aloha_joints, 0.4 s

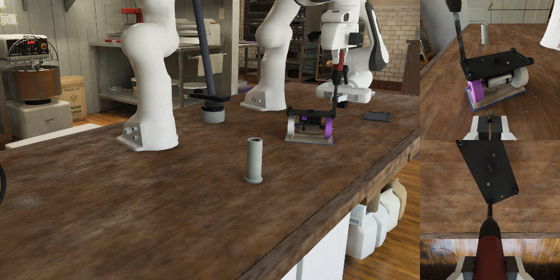R joints 22 9 18 115 -3 56 43, 505 14 279, 0 0 -100, 0 100 0, 27. L joints -10 22 8 145 85 78 13, 440 183 119, 0 -99 -17, -100 0 0, 2. Camera 974 -1153 396, -62 72 -30, 76 65 0
[-0.172, 0.391, 0.136, 2.534, 1.478, 1.362, 0.226, 0.02, 0.391, 0.160, 0.320, 2.015, -0.061, 0.979, 0.742, 0.34]

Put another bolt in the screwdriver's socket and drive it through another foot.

[-0.172, 0.391, 0.136, 2.534, 1.478, 1.362, 0.226, 0.05, 0.392, 0.168, 0.319, 2.024, -0.065, 0.961, 0.745, 0.00]
